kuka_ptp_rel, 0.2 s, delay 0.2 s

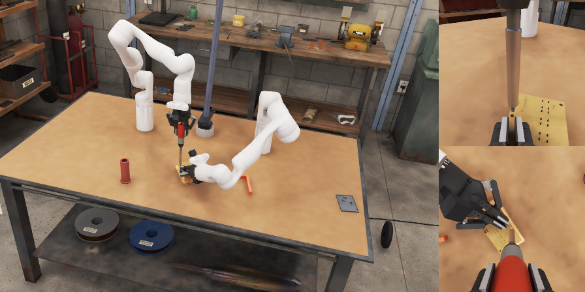R joints 7 42 -65 83 38 79 107, 420 -5 237, -1 0 -100, 0 -100 0, 34. L joints -15 81 -50 75 -7 69 119, 447 26 58, -59 -69 -42, -76 64 0, 6. Camera 1915 461 1125, -84 -16 -52, -23 97 8

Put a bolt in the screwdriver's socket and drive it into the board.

R: PTP_REL {A1 0.17, A2 0.32, A3 0.23, A4 0.08, A5 0.25, A6 -0.34, A7 -0.09}
R: GRIP(0.4)
L: GRIP(8.0)
